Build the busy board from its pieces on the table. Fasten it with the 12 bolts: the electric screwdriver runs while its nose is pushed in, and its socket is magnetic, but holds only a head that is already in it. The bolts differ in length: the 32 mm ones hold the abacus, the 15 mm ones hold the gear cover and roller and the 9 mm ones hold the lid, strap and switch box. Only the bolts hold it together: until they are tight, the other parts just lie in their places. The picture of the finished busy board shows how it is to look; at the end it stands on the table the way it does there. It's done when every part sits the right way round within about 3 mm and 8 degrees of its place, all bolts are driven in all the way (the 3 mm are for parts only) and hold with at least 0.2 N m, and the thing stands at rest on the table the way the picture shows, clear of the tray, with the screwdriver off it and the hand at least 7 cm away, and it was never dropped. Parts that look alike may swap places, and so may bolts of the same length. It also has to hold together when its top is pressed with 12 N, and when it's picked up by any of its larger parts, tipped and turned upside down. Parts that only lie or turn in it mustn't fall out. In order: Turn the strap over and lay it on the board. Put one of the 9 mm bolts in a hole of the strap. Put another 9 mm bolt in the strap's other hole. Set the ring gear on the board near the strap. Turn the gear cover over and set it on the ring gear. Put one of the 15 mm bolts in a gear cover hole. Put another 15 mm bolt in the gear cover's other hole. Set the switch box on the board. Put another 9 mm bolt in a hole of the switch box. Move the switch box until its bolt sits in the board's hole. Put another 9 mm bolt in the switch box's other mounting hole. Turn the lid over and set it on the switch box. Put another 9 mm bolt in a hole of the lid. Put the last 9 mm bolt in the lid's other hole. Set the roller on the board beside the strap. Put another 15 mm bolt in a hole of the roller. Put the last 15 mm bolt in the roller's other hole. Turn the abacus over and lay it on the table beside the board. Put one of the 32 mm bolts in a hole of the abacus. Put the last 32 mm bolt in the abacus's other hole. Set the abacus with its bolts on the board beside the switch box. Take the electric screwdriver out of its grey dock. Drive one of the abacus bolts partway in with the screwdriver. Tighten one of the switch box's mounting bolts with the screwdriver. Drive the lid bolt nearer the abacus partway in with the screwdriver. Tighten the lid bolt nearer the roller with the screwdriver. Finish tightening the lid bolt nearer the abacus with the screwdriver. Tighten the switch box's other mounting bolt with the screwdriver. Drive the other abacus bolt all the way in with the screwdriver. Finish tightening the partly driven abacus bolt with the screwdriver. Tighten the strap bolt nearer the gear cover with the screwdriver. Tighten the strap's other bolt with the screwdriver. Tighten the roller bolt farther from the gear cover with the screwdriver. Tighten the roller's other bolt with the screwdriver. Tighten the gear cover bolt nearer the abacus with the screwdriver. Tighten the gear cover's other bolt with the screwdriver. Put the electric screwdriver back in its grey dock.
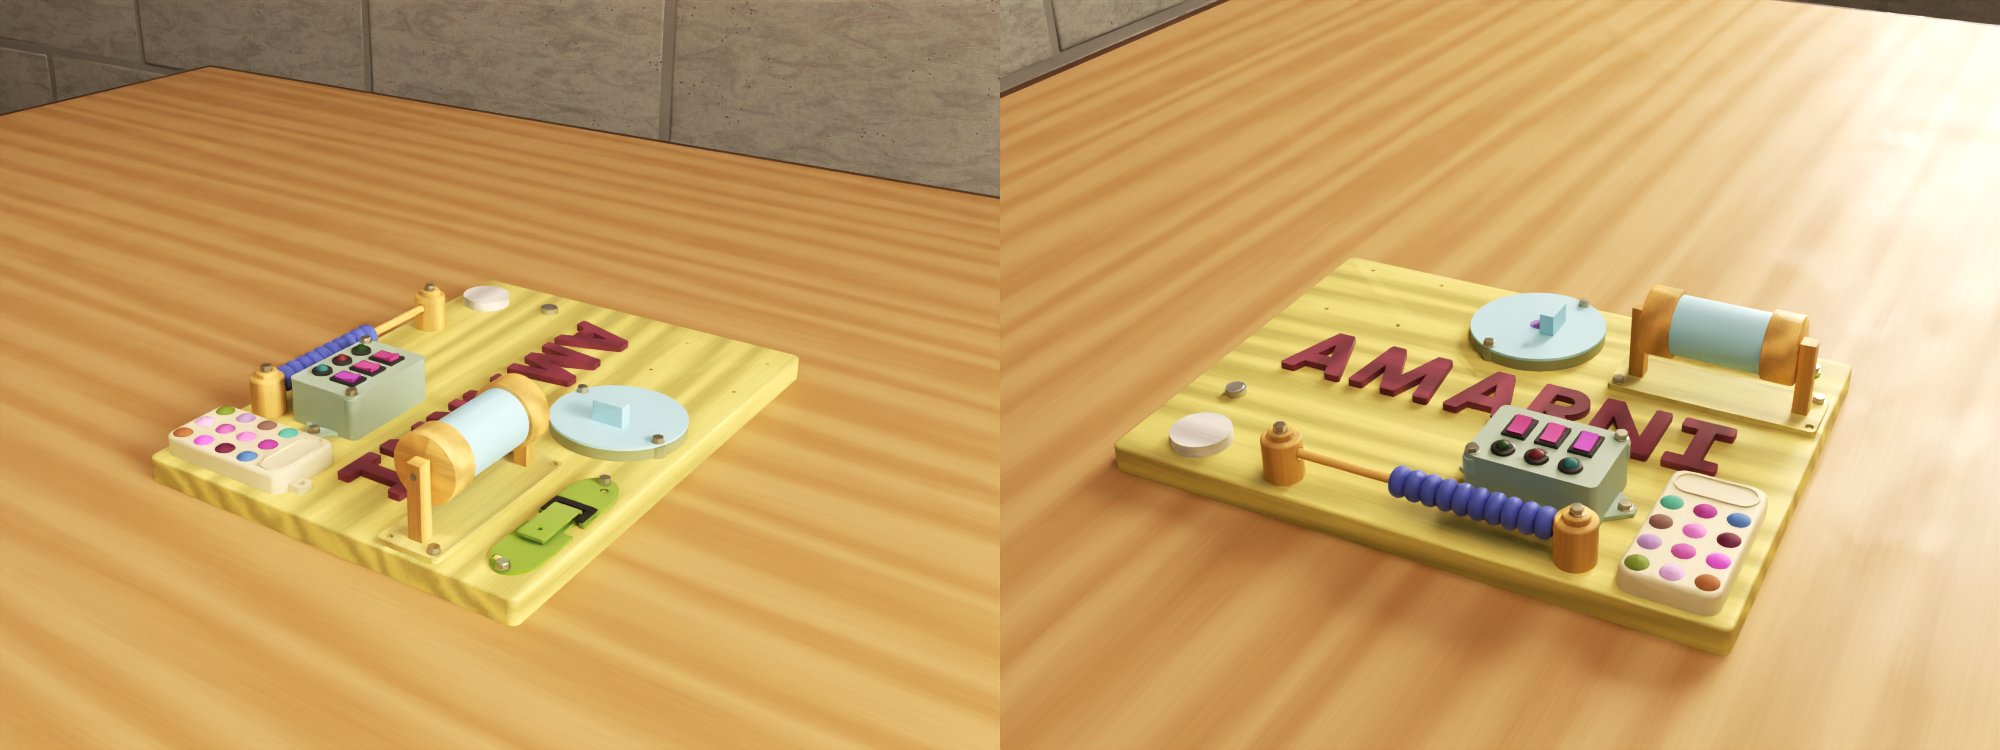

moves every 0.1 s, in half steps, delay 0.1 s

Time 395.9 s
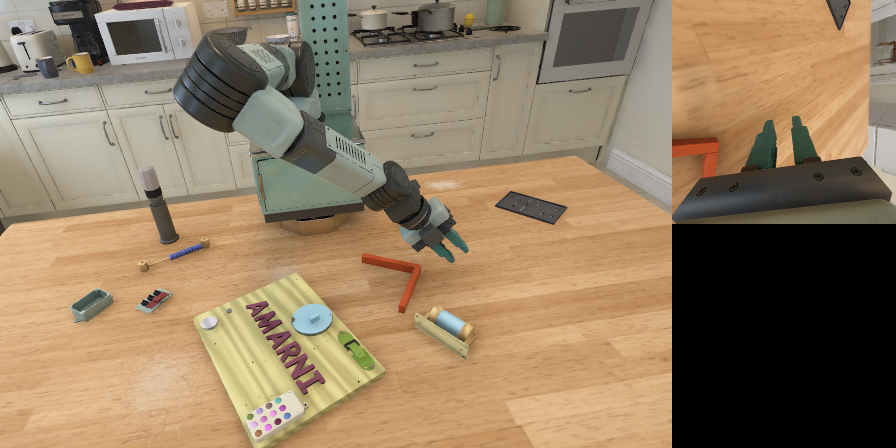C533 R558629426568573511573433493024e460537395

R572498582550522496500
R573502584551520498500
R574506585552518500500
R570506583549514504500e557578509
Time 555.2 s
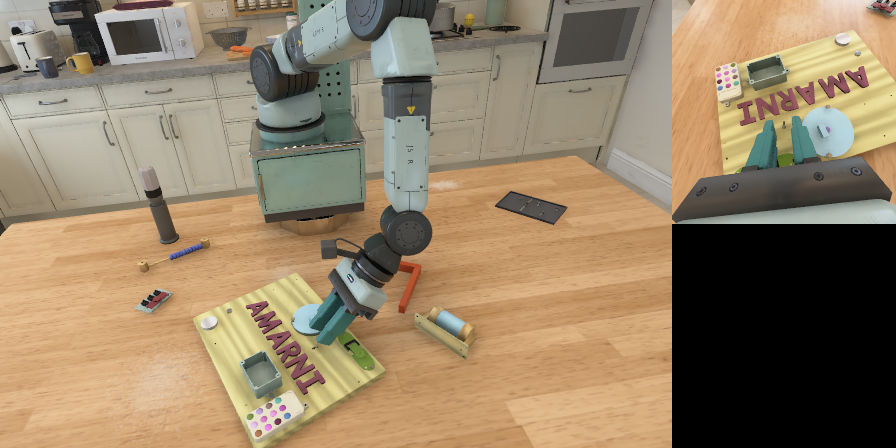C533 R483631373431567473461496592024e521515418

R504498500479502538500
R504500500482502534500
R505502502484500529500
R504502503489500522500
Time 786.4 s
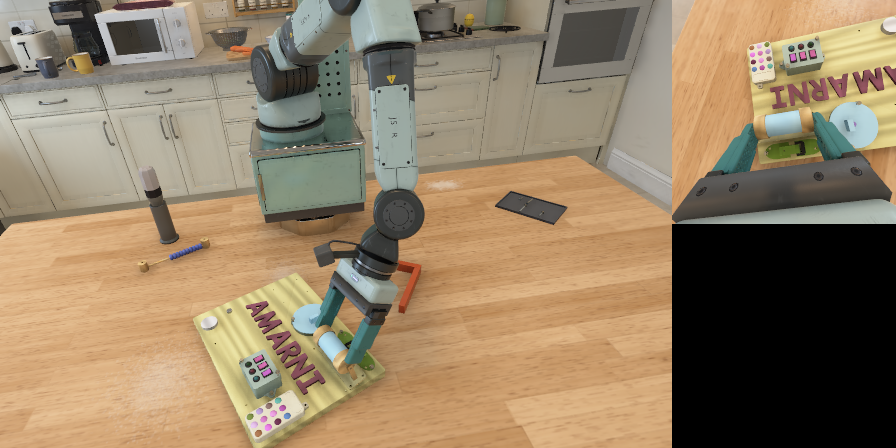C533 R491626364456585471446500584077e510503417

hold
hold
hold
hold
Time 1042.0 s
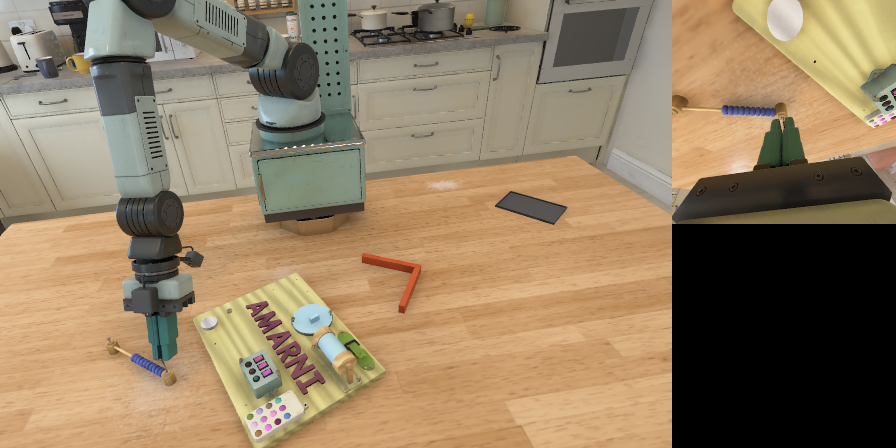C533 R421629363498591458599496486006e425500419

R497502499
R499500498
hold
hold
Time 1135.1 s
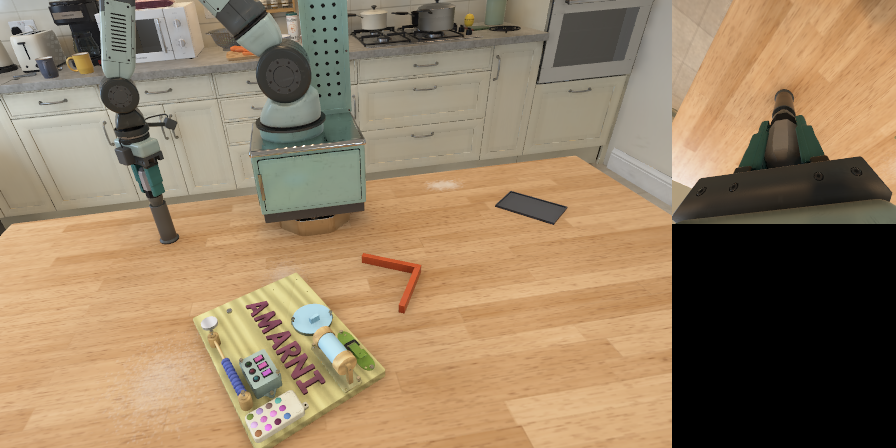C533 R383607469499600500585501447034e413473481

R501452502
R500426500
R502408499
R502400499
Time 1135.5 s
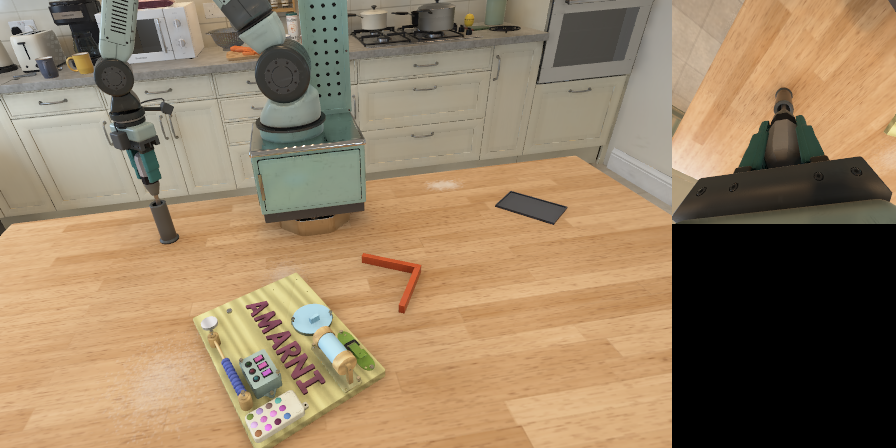C533 R384593469500600500585500447034e424465484

R503394496
R502394495
R501416472500504500500
R498462436500510500500
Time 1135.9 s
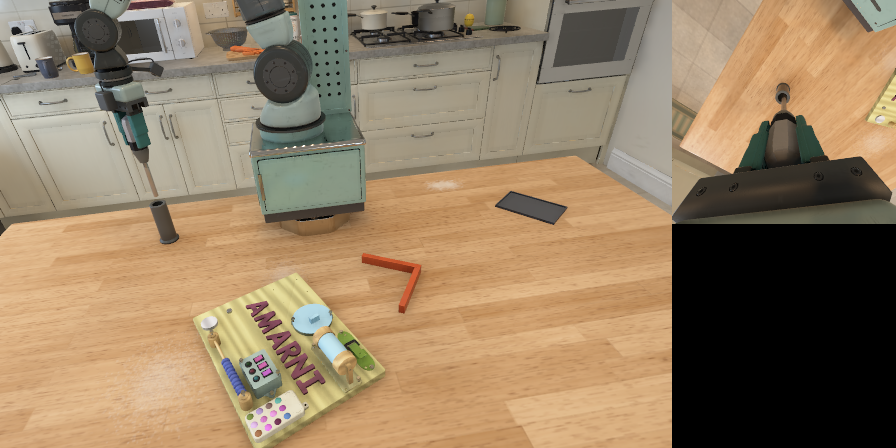C533 R384573467499600500584501446034e441459485

R501496407500512500500
R508514394500512500500
R516518392500512500500e467514467
R522518391500514500500
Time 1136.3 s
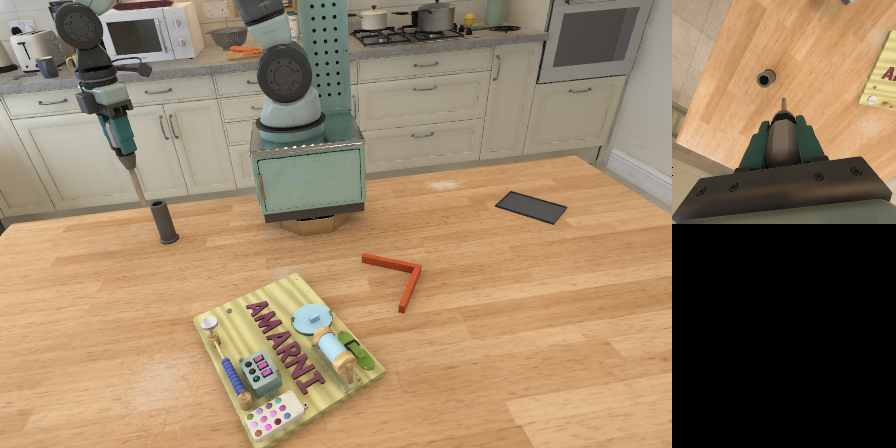C533 R385575446500600501579501439034e436461478

R525516397498514501500
R532514397498512501500
R539516403500512500500
R548516407500512500500
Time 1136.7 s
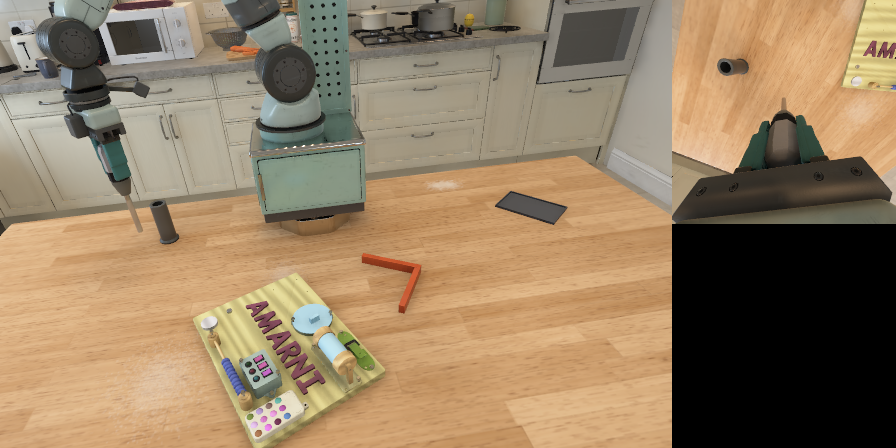C533 R392578425499600501573501431034e432463468

R557518411498512501500
R569520412497512499500
R573520419499514498500
R571518429500512500500
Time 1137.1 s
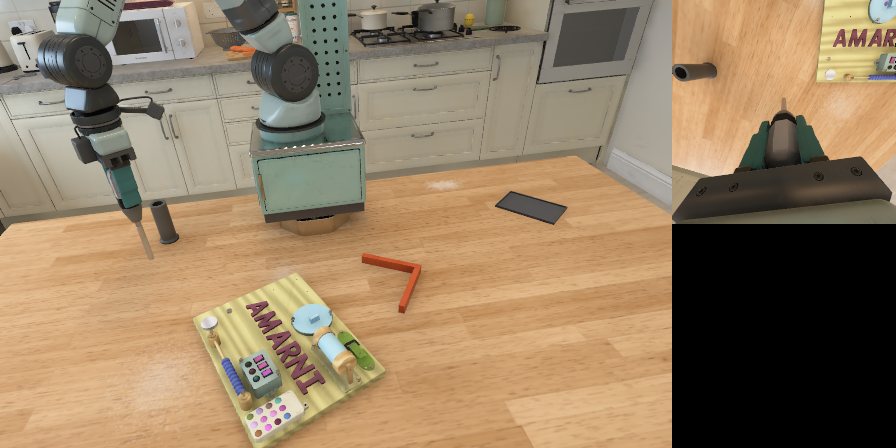C533 R405583407500600501566501425034e433466457

R572518431500512500500
R575520427500512500500e512518449
R576520422500512500500
R577522419498510501500
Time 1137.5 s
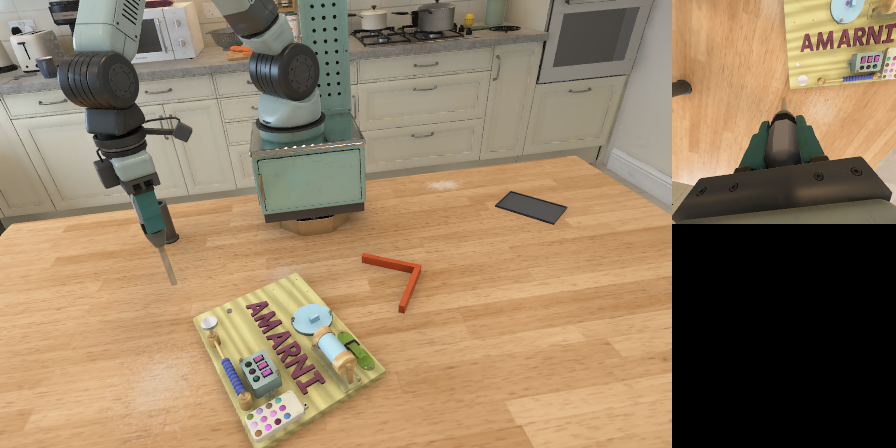C533 R421587392499600501559501420034e437470446

R570522427497510499500
R565518434499508498500
R551514451500506500500
R529512469500504500500
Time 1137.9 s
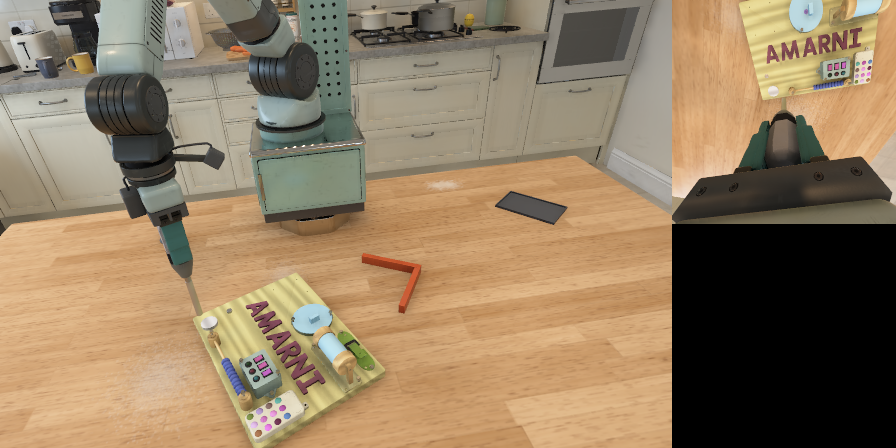C533 R434591379499600501555501416034e441475435

R512508485
hold
hold
hold
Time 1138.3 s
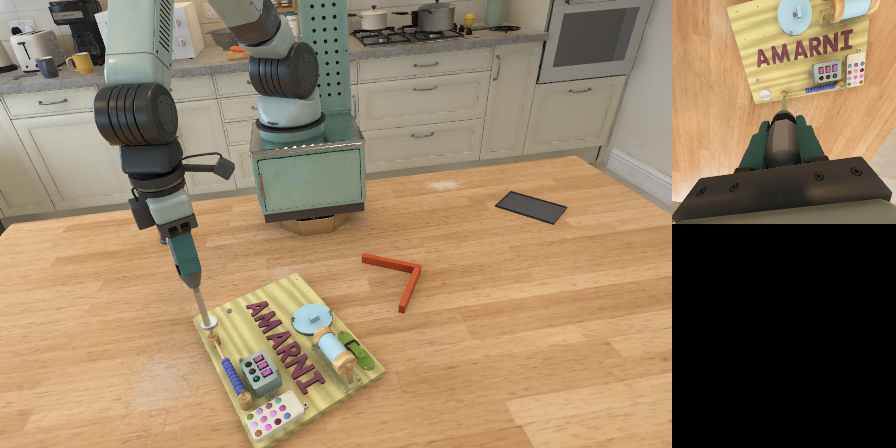C533 R435592377500600500554501416034e442476433

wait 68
R500500500
R500502500
R501506502
R501508502
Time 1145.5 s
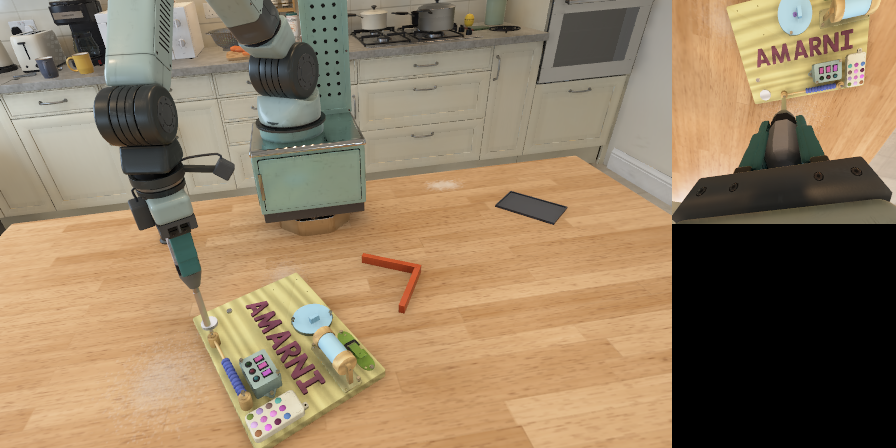C533 R436593377500600500554501416034e442476433

R501508502
R501510502
R503510501
R503510501
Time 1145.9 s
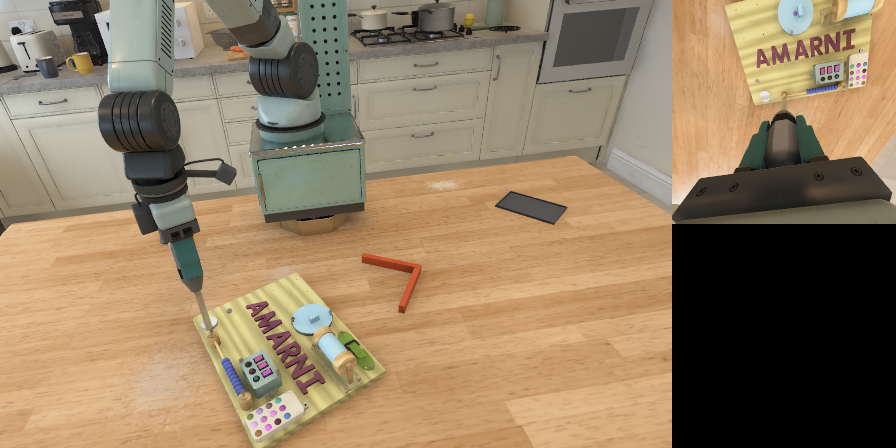C533 R436596377500600500554501416034e441477432

R502506499
R500504500
R499502503
hold
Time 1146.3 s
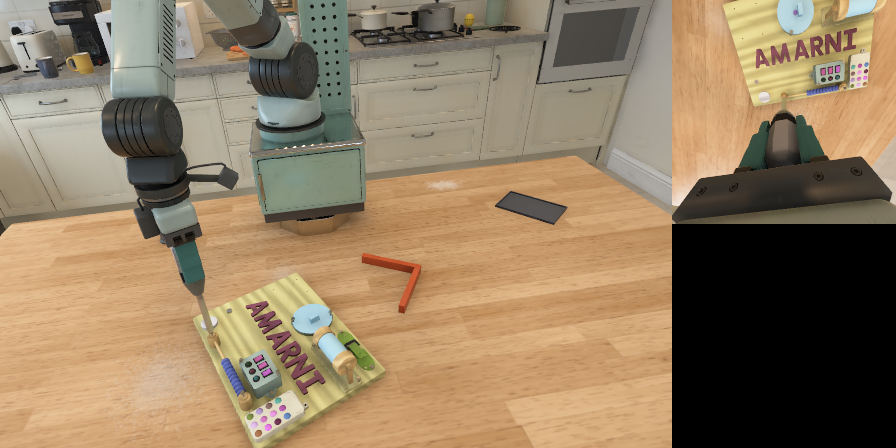C533 R436597377500600500554500416034e442477431

R499502503
hold
hold
R500504500
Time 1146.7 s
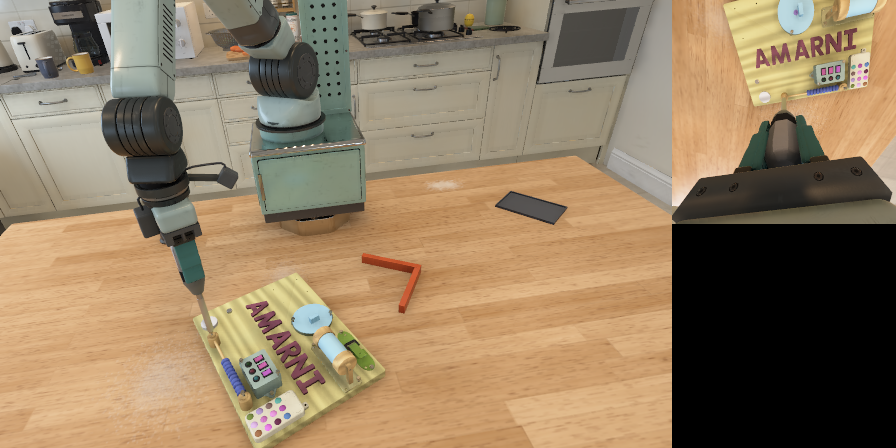C533 R436597377500600500554500416034e441477432

hold
R499504498
R500504500
R501504502
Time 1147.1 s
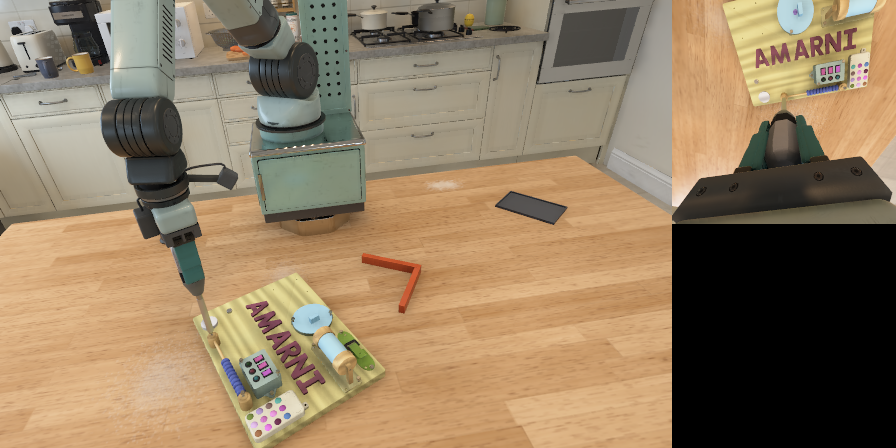C533 R436597377500600500554500416034e441478431

hold
R501504502
hold
R499504503
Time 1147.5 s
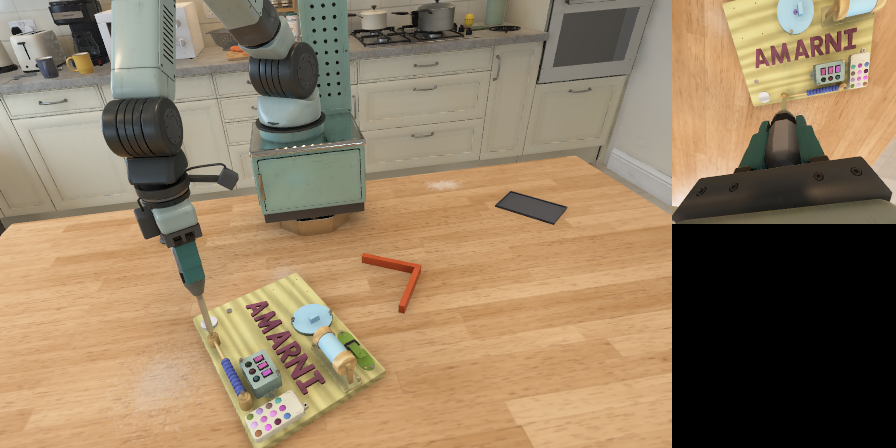C533 R436597377500600500554500416034e441478431

R499506503
R498508501
hold
R499508503
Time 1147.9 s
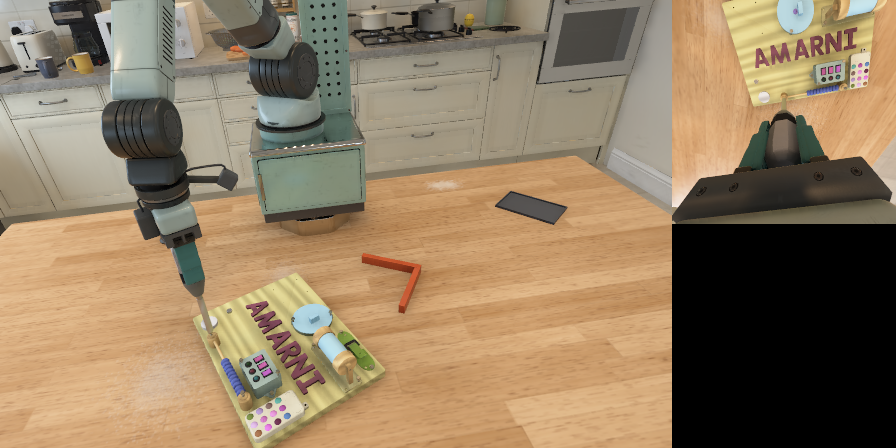C533 R436597377500600500554500416034e441478431

hold
R504508503
hold
hold
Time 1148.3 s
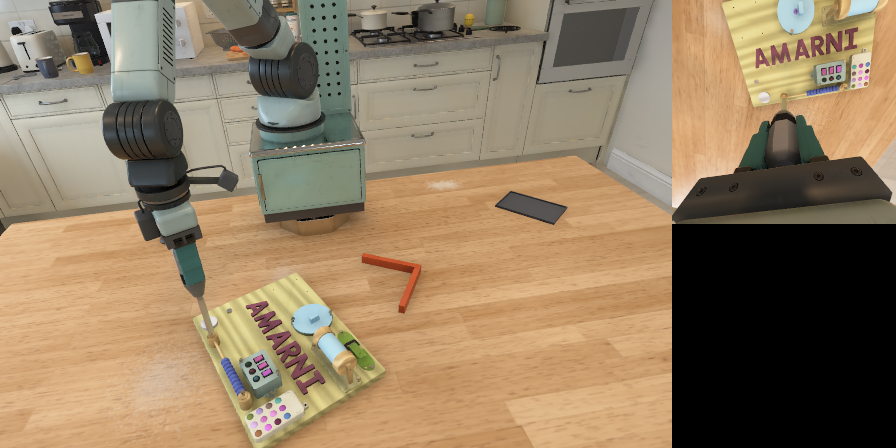C533 R436598377500600500554500416034e441478431

R499506503
hold
hold
R501506502
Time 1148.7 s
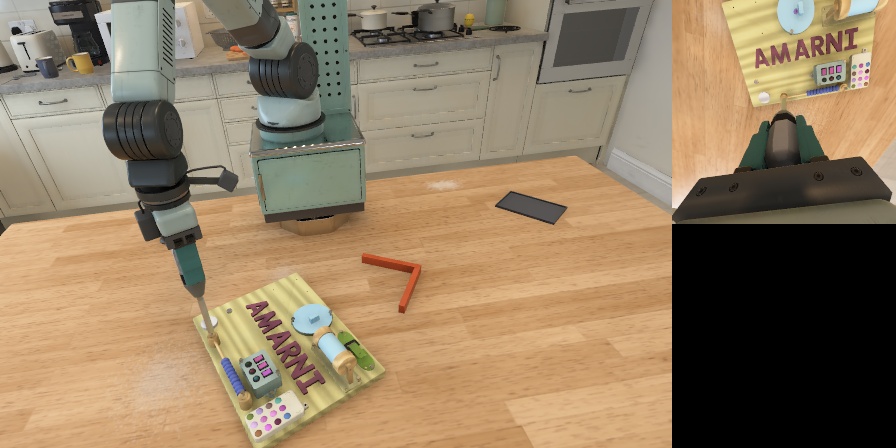C533 R436598377500600500554500416034e441478431

hold
R498506501
R498506501
hold
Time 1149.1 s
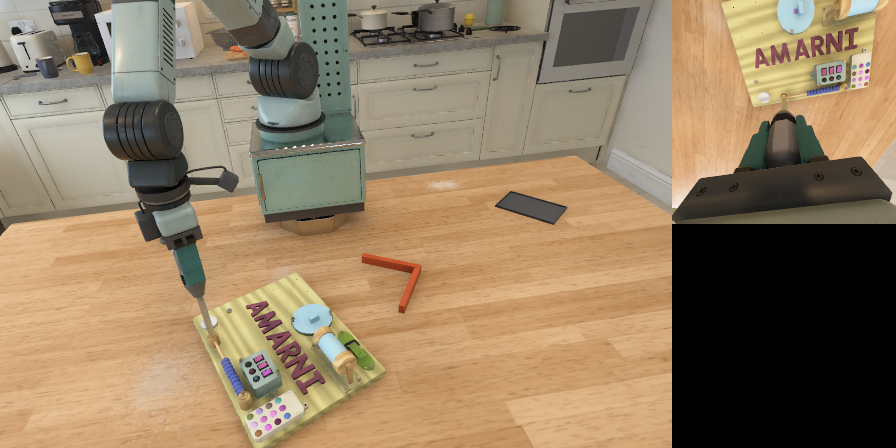C533 R436598377500600500554500416034e441478431

hold
hold
hold
hold
